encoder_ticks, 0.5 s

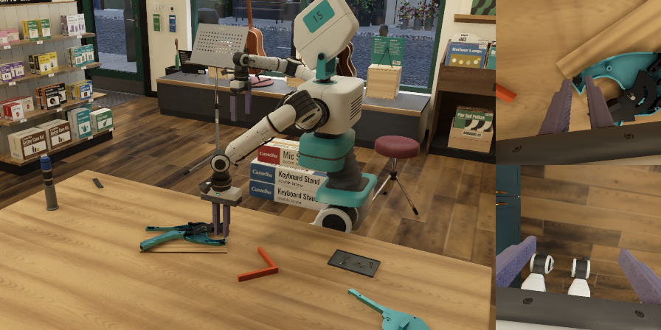R joints 103 19 -84 82 -80 102 -115, 485 -65 247, 0 0 -100, -1 -100 0, 128. L joints 33 120 -74 98 -66 53 66, 191 642 57, 0 0 -100, 100 3 0, 21. Torso joints 308. Base. Camera -508 1865 868, 41 -83 -37, -89 -45 1
3215,2260,1097,2976,1143,3207,740,128,2425,3409,1205,3167,1301,2650,2799,21,308,0,0,2048

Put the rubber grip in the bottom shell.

3215,2260,1096,2976,1143,3207,740,128,2436,3311,1282,3048,1302,2777,2569,41,308,0,0,2048
